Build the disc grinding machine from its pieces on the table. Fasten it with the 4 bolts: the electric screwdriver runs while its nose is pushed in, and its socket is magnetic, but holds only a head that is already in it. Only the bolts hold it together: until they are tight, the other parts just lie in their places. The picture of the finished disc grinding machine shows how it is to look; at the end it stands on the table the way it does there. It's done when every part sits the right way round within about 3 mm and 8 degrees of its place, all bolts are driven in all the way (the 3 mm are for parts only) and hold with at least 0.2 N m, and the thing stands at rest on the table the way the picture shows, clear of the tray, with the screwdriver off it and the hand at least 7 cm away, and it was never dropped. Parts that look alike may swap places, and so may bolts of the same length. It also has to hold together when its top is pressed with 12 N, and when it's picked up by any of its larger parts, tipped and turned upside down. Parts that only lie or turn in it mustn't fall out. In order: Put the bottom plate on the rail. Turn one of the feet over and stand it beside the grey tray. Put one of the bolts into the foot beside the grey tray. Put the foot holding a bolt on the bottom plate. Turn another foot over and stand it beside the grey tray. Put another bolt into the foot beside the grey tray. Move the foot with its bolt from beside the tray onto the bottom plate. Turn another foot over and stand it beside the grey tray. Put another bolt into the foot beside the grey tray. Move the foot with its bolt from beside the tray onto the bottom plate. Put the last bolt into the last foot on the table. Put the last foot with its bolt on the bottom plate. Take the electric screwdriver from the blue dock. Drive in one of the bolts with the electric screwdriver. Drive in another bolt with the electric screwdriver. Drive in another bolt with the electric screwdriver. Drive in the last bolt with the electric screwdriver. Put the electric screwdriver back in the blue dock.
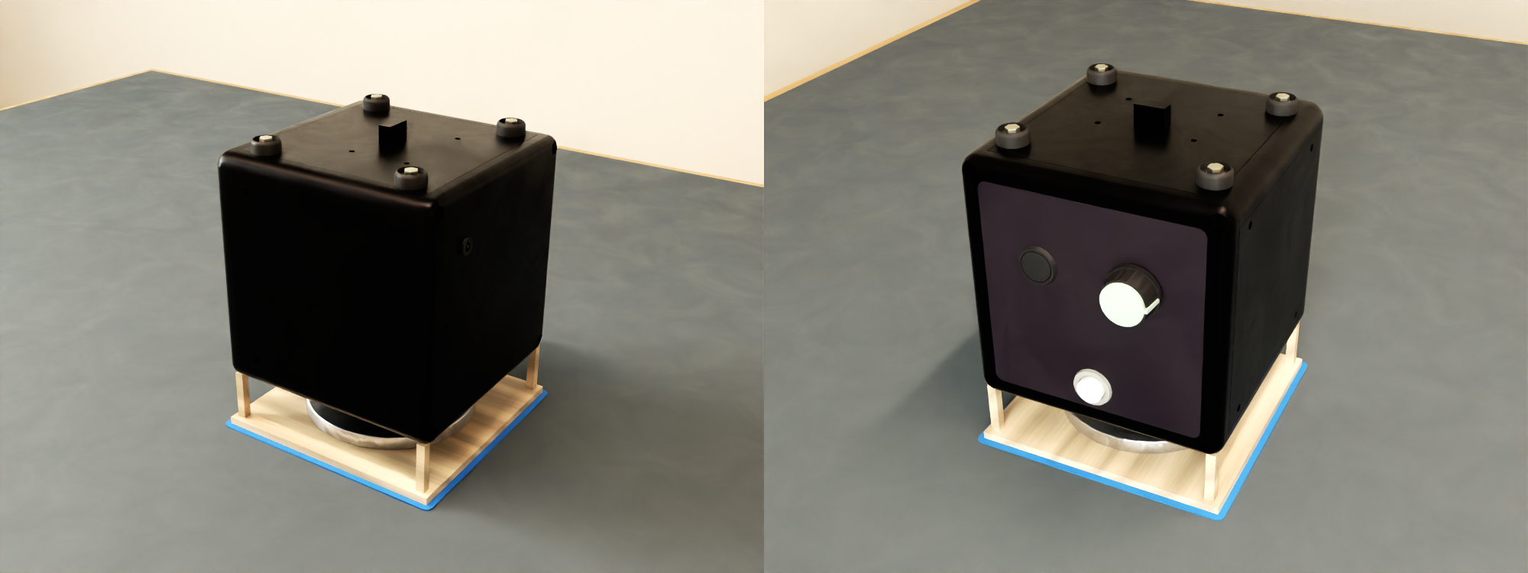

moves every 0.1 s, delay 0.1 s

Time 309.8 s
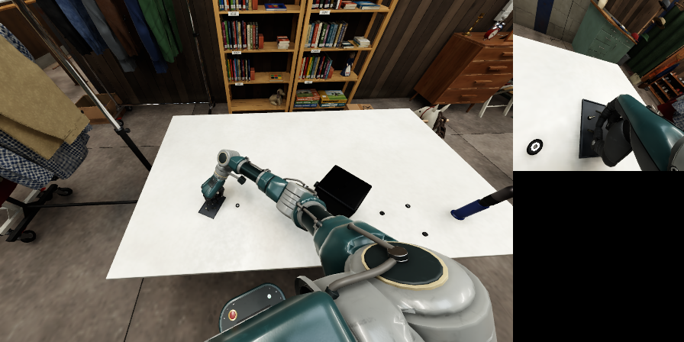C552 R455672344495600495428493431000t518538605i519551607m507543569r490541561l479540555e531612311 E478552

Ri500499500
Ri500498499
Rm500500499
Rt500502499
hold
R500498501499500498500t500501500i500501500m500500501r500500501
R501496504498500497500t500497500i499506500m499500502r500500502l500500502
R501496505497500497500t500494501i499510501m499501504
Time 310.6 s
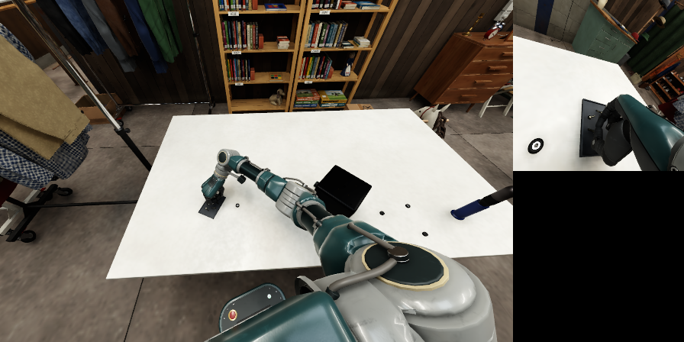C552 R455672345496600494427493432000t517539606i519551607m507543569r490541561l479540555e530611311 E478552

R502497503r500500502
Rm500500502r500500502l500500502
Rt500499500m500500502
Rr500500502
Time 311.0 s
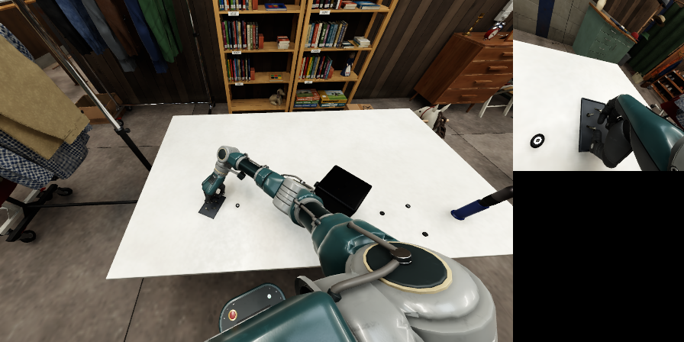C552 R456671346498600492427493432004t517533607i518560608m506544572r490541564l478540558e528609313 E478552

Rm500500502l500499501
Rr500499501l501499501
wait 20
R499501498t500501500
R499505495502504499500
R499508493505508499500
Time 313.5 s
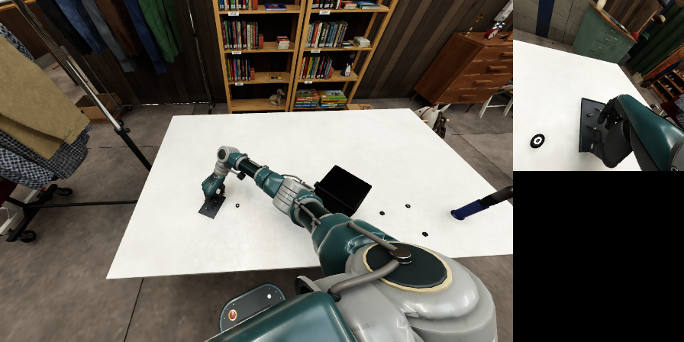C552 R456671346498600492427493432004t517533606i518561608m506544574r490540566l479539560e528609313 E478552

R500509493505509499500
R500509494504507500500
R500509497502504500500
R500507499501502500500
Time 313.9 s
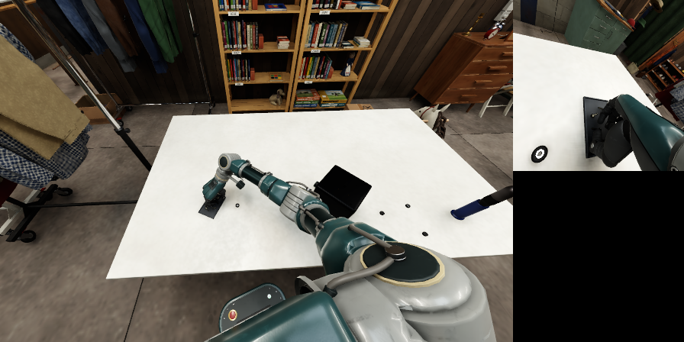C552 R456676344499600499420498440003t517534606i518561608m506544574r490540566l479539560e533614309 E478552

R499505499
R499504498
hold
hold
